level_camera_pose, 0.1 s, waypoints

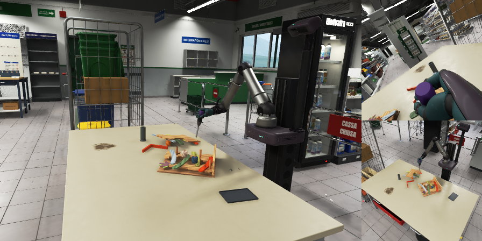R 152 370 1808, -41 34 -85, -91 -11 39, 2, tips 16 38 123, 23 54 124, 6 55 124, -10 43 56, -22 41 51. Base. Camera 573, 1 22 98, 100 -3 0
R538592702459534415409489539002t500500500i500500500m500500500r500500500l500500500 B500500500

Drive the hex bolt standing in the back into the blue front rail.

R538593702459534415409489539000t502508498i499497499m500497498l501500501
